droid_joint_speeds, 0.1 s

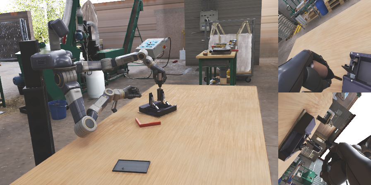R joints 59 36 -100 116 -24 -38 -29, 540 -78 157, 96 -26 -11, 26 97 0, 0, tips 18 41 105, 19 53 107, 7 44 68, -10 42 61, -22 41 54. L joints 14 89 -71 47 62 -68 22, 719 99 193, 1 1 -100, -98 18 -1, 22, tips 14 -26 124, 23 -63 126, 6 -63 125, -10 -43 56, -21 -42 51. Torso joints 483. Base. Camera 159 -1711 580, 21 95 -23, 97 -23 -6

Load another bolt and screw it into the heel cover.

[0.00, 0.00, 0.00, 0.00, 0.00, 0.00, 0.00, 1.00, 0.000, 0.000, 0.000, 0.000, 0.000, 0.000, 0.000, 0.000, 0.000, 0.000, 0.000, 0.000, 0.000, 0.000, 0.000, 0.00, -0.07, -0.02, 0.02, -0.05, 0.05, 0.02, 0.93, 0.000, 0.000, 0.000, 0.000, 0.000, 0.000, 0.000, 0.000, 0.000, 0.000, 0.000, 0.000, 0.000, 0.000, 0.000, 0.000, 0.000, 0.000, 0.00]
